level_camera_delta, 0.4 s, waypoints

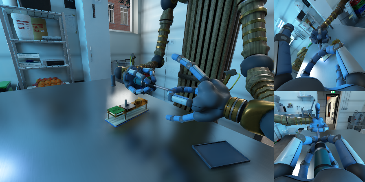R 61 142 529, 56 2 -83, -59 71 -38, 24, tips 0 -20 177, 20 3 178, -2 24 178, -22 0 177. L 131 139 439, -60 0 80, 80 0 60, 0, tips 0 7 160, 116 0 177, -1 -7 160, -116 0 177. Base. Camera 345, 0 32 95, 100 -1 0

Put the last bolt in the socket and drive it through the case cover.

R502498498499500500486t504526483i460499469m502460471r537503472 L503501498500500500500t500493495i500500500m502513490r500500500
